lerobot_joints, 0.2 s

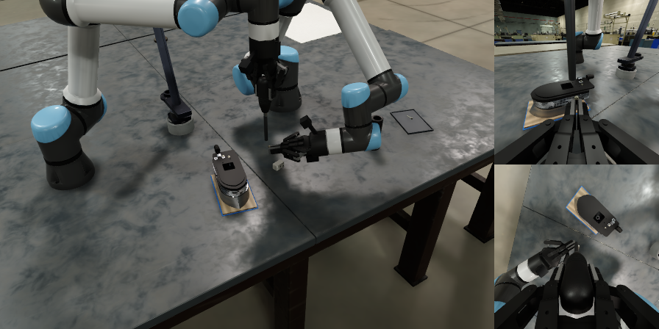R joints 43 20 69 90 90 108, 435 115 322, 0 -1 -100, -91 -43 1, 35. L joints -6 29 105 60 42 12, 448 144 118, -57 -80 -18, -82 58 0, 2. Camera 1306 -400 865, -70 36 -62, 49 87 -5
{"right_j1.pos": 43.1, "right_j2.pos": 20.3, "right_j3.pos": 69.5, "right_j4.pos": 89.5, "right_j5.pos": 89.9, "right_j6.pos": 108.0, "right_grip.pos": 42, "left_j1.pos": -5.6, "left_j2.pos": 29.4, "left_j3.pos": 105.4, "left_j4.pos": 60.3, "left_j5.pos": 42.0, "left_j6.pos": 11.6, "left_grip.pos": 2}

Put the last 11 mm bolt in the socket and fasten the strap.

{"right_j1.pos": 43.1, "right_j2.pos": 20.1, "right_j3.pos": 71.6, "right_j4.pos": 91.6, "right_j5.pos": 89.9, "right_j6.pos": 107.9, "right_grip.pos": 0, "left_j1.pos": -5.3, "left_j2.pos": 29.1, "left_j3.pos": 106.0, "left_j4.pos": 60.9, "left_j5.pos": 41.6, "left_j6.pos": 11.9, "left_grip.pos": 0}
